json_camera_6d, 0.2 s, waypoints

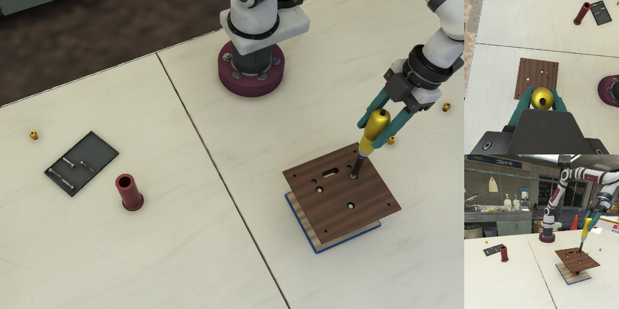R 245 -40 857, -34 60 73, -43 -78 45, 35. Camera 1005, 0 -49 -87
{"arm": {"position": [0.245, -0.040, 0.857], "rotation": [-0.837, 0.165, -0.522, -0.433, -0.784, 0.446], "gripper": 0.035}}

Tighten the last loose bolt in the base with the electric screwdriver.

{"arm": {"position": [0.245, -0.038, 0.858], "rotation": [-0.837, 0.165, -0.522, -0.433, -0.783, 0.446], "gripper": 0.000}}
